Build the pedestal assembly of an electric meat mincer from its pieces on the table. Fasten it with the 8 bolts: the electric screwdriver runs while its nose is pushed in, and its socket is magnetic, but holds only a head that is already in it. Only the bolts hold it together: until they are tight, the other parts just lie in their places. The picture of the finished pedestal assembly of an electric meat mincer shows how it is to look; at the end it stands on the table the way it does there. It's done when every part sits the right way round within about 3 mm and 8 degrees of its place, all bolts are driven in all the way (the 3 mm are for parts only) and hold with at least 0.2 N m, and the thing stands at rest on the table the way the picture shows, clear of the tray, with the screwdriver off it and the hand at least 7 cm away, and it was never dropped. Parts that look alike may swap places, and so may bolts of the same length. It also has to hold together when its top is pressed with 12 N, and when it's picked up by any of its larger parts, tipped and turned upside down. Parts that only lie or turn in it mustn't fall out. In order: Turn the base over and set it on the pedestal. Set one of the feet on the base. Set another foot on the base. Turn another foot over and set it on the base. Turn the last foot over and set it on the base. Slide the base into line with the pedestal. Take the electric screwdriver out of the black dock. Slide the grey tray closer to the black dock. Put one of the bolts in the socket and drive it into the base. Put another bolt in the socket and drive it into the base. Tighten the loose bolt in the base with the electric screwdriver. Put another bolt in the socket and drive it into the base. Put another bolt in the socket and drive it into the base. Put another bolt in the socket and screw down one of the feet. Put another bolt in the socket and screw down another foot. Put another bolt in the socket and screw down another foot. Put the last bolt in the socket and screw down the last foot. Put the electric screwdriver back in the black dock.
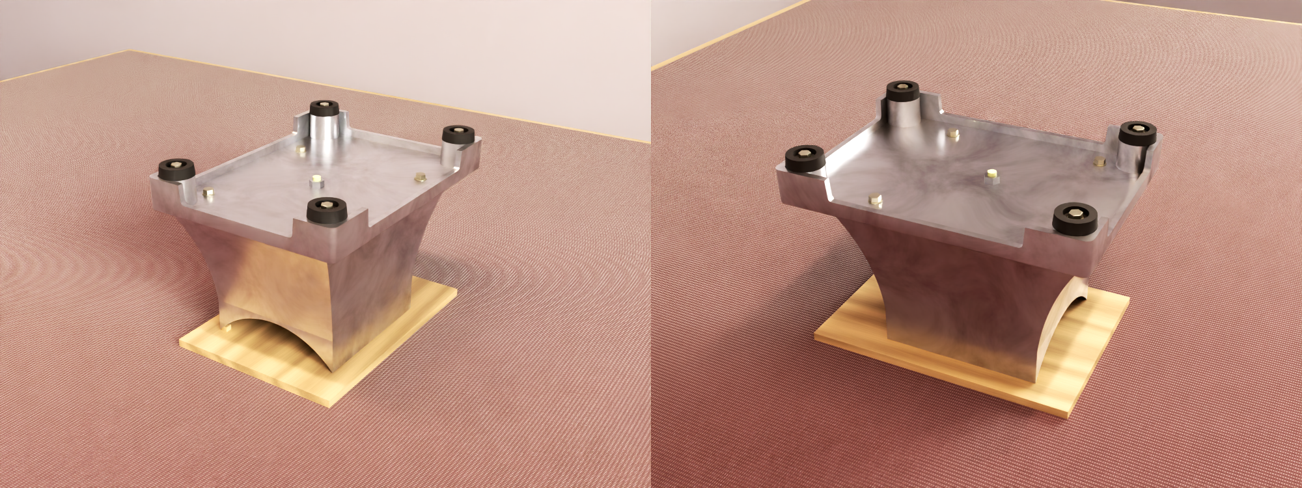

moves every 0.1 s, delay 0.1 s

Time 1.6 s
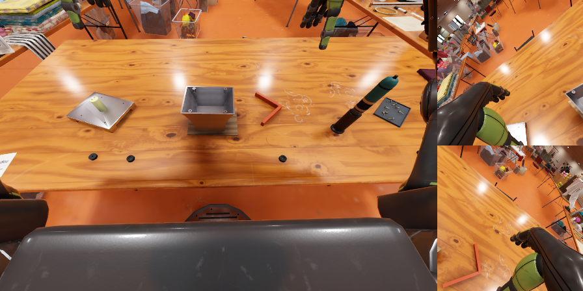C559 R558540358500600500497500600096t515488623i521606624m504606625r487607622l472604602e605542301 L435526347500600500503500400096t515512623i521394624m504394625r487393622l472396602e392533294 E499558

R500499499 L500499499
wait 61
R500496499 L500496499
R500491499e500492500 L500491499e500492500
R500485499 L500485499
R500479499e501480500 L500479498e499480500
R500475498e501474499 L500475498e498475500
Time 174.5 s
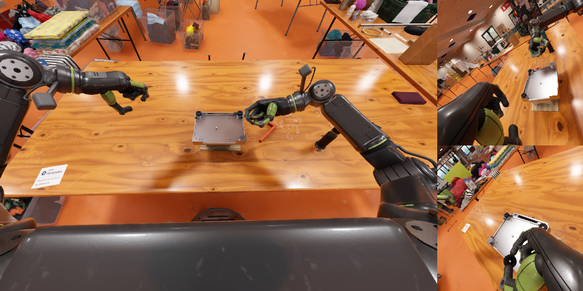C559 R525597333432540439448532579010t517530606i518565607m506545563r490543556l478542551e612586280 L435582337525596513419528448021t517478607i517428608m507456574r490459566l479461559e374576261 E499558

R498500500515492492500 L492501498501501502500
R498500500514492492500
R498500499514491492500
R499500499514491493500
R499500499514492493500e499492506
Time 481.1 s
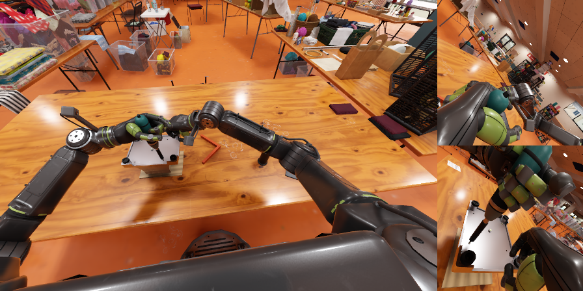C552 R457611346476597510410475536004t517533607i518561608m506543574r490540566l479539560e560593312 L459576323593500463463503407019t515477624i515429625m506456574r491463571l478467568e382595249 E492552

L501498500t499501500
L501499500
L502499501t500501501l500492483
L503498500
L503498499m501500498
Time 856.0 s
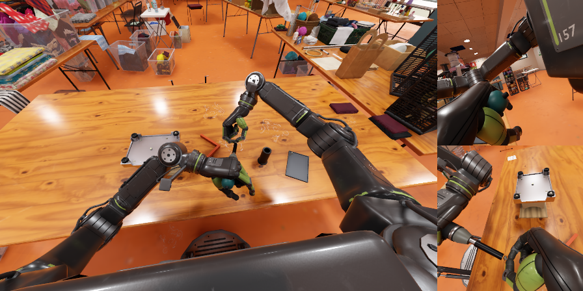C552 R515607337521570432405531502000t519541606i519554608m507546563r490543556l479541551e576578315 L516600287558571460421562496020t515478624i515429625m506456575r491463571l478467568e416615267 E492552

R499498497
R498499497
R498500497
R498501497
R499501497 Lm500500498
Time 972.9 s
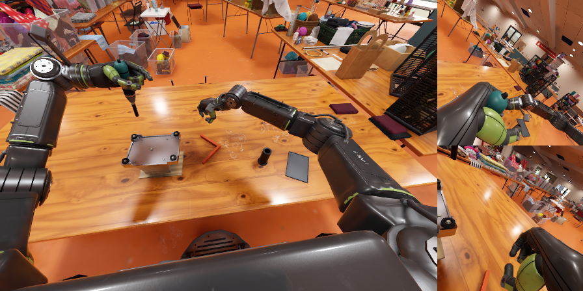C552 R485616381476597503434482573005t517533606i518562608m506544574r490540566l479539560e574575317 L446555354589525462460500408020t515478624i515429625m507456574r490463571l478467568e391576281 E492552

R547506500495498500500e526499490 L550493500503499508500
R547506499495498500500 L550497499503499507500t500499500e512494513
R548505497496498501500 L551498499503499506500l499493484
R547505493497498501500 L550500498502499504500
R547503491498497501500 L548501496m499500498
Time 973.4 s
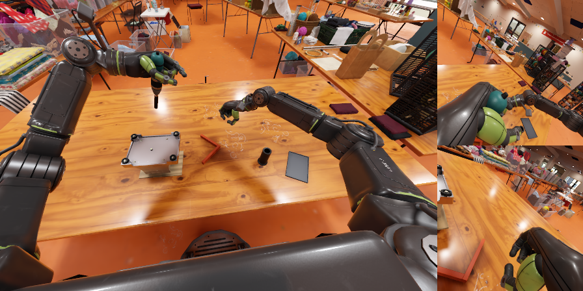C552 R510620381476597494432487572005t517533606i518562608m506544574r490540566l479539560e589575310 L472553355585539463461499408020t515477624i515429625m507456574r490463571l478467568e397573288 E492552

R546501490498497501500 L546503495
R546501489499497501500 L545504495l500492484
R547500489500496501500 L546506495500499499500e519502511
R548497488500496501500e522495482 L547507493500499498500
R547495487501496501500 L546508492500500497500
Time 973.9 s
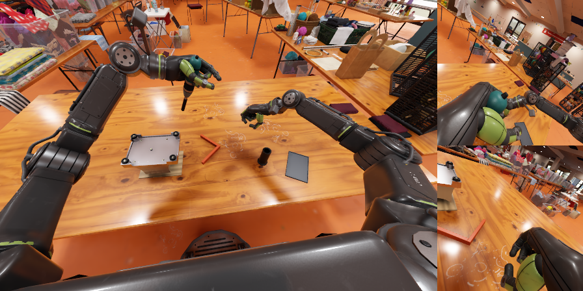C552 R535621376474596490428487568005t517533606i518562608m506544574r490540566l479539560e603576300 L498555353585539464461499408020t515477624i515429625m506456574r490463571l478467568e407574295 E492552

R545493487502495501500 L546509491499500496500
R543493486502495500500 L546510492499499495500t500500501m501500499
R542492485503495500500 L545510492499499494500
R542489482504494500500 L545511491498499493500
R542486481505493500500 L544512490497499493500t500500499
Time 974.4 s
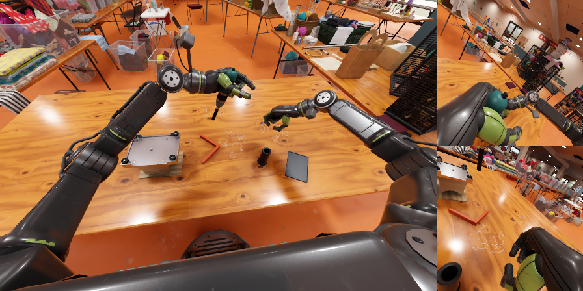C552 R560618369473596492423484561005t517533606i518562608m506544574r490540566l479539560e614573289 L524561350588530463461501408020t515478625i515429625m506456575r490463571l478467568e420581298 E492552

R540483479506493500500 L543512489497500492500t500499499e530514501
R539482478507493499500e516484478 L544513489497500491500
R538480479508492499500 L544512489497499491500
R539478480509492499500 L544511488497499491500m499500498l500492483e532509498
R535480482507493499500 L541513489498499492500e527502501
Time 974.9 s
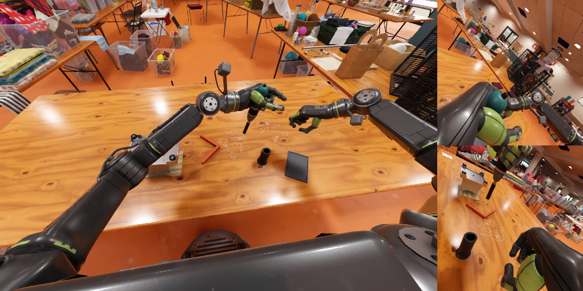C552 R582610359474597501415477548005t517533606i518562608m506544574r490540566l479539560e623565276 L549568345592512462462502408020t515478624i515429625m507456575r490463571l478467568e437590298 E492552

R530482485506494499500 L535515491498499493500e526502499
R521487489505495499500 L523518494498499495500e520506496
R512492491503497499500 L510522496e512508494
R505495494 L502520498m500500498e506507495
L499513498500500500500e504505497
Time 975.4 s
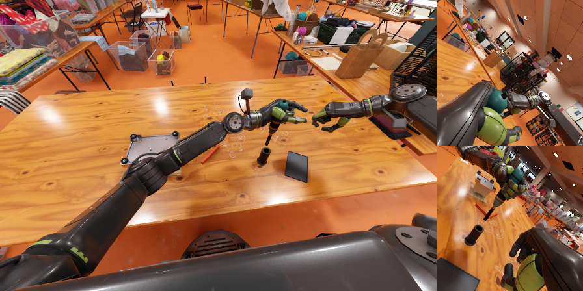C552 R596602353475596509411473536005t517533606i518562608m506544574r490540566l479539560e627559269 L564575341593500463463503407020t515477624i515429625m506457574r490463571l479467568e448594296 E492552

R499498499500500500500 L499507498
Ll500492484
Lm501500498
R499499498
L499498499r500494489
hold
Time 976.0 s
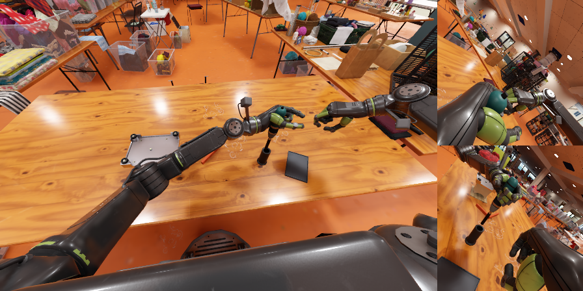C552 R597602353475596509410474536005t517533606i518562608m506544574r490540566l479539560e627559268 L565581341593499463463502407020t515477624i515429625m507457574r490463571l479467568e448596294 E492552

hold
hold
Lt500501500m499500498
hold
hold
hold
Lm500499499
Lt500499500
Lt501499500r499495489
hold
Ll499493484
hold
hold
Lt500499500m501500498l500492484
hold
hold
Lm500500498
hold
Lt499500500
hold
hold
hold
Lm499500498l500492484
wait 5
Lm500500498
hold
hold
Lm501500498
hold
hold
hold
Lt501500500
hold
Lm500500499r500495489
hold
Lm499500499
